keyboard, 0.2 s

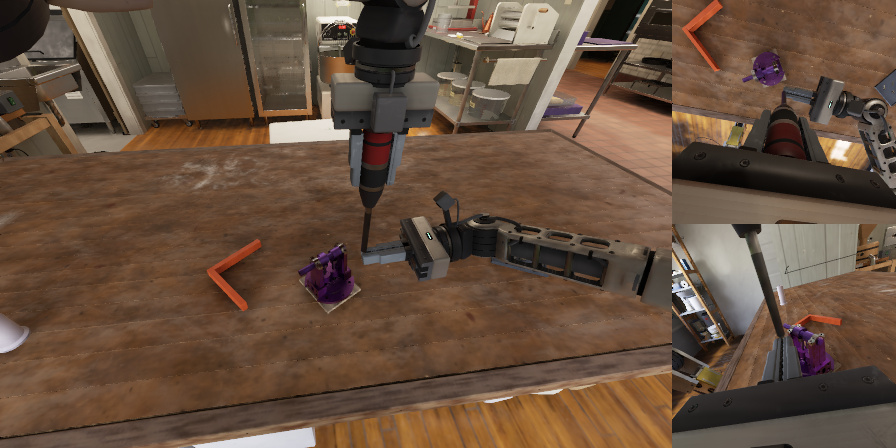R 58 354 329, -99 11 -12, -12 0 99, 2. L 50 190 327, -1 100 1, 100 1 10, 37. Base. Camera 474, 0 65 76, 100 0 0

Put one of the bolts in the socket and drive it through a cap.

R> d1 r1 i1 l4 x2 L> s1 e10 x37
